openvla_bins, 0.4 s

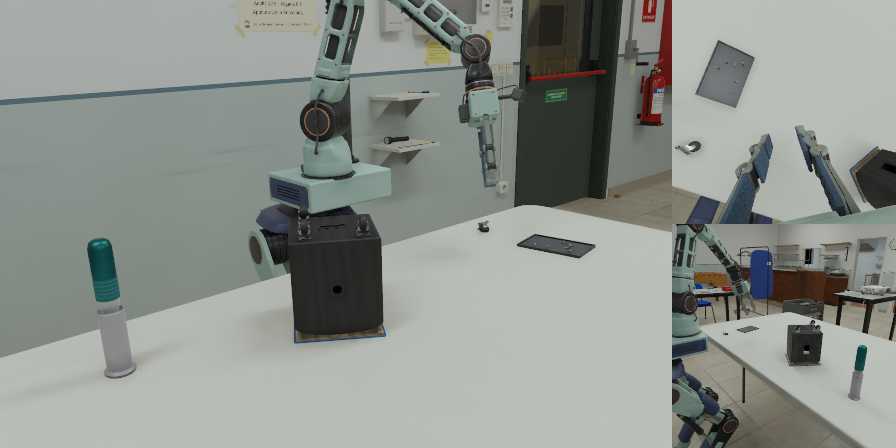R 341 -106 1270, 10 99 -7, -15 -6 -99, 40. Base. Camera 1216, -5 -96 -28

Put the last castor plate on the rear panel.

142 122 194 164 147 133 74 128 128 128
